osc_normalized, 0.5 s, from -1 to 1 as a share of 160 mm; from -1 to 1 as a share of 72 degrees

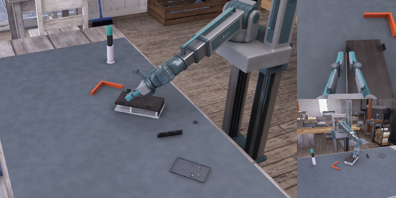R 690 42 95, 56 -50 -66, -67 -74 0, 13. Base. Camera 1324 1510 1097, -38 -75 -54, -90 44 2

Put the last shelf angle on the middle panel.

[-0.004, 0.002, 0.024, 0.000, 0.000, 0.000, 0.72, 0.000, 0.000, 0.000]
